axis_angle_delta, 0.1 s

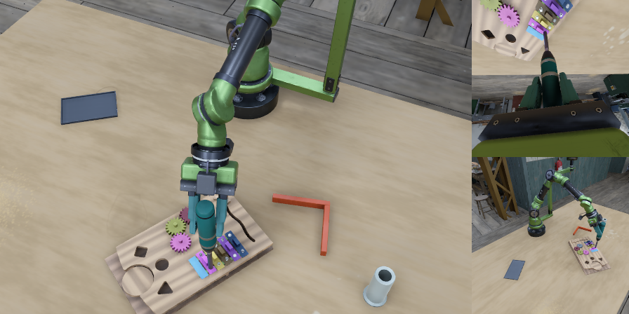R 518 146 194, 53 17 -83, -31 95 0, 37. Camera 936 397 993, -57 -26 -78, -42 91 0

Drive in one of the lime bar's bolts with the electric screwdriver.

position: 0.0 0.0 -0.1; rotation: -0.66 0.74 -0.14 0.2; gripper: 0.0
